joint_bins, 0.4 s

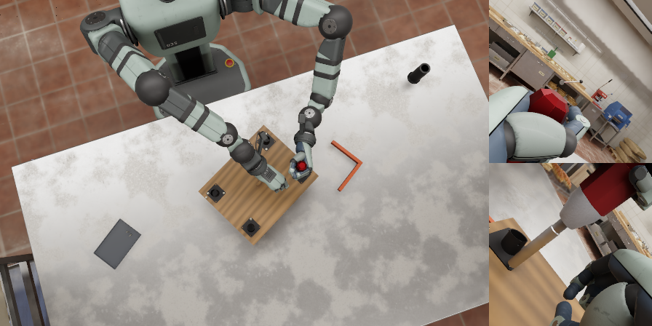R joints 119 -18 34 65 13 -3 -18, 632 144 166, 20 12 -97, 82 53 23, 0, tips 15 31 91, 16 48 92, 5 36 62, -8 33 55. L joints 116 42 24 96 -52 17 14, 634 158 300, 34 -94 10, -94 -34 -7, 0, tips 30 -55 85, 16 -29 60, 4 -28 60, -8 -25 56. Torso joints 670. Base. Camera 723 6 1418, -15 5 -99, 32 95 0

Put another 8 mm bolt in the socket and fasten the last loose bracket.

127 128 128 126 128 127 128 0 128 128 128 128 128 128 128 128 128 128 128 128 124 127 128 126 125 128 127 0 128 128 128 128 128 128 128 128 128 128 128 128 128 128 128 128
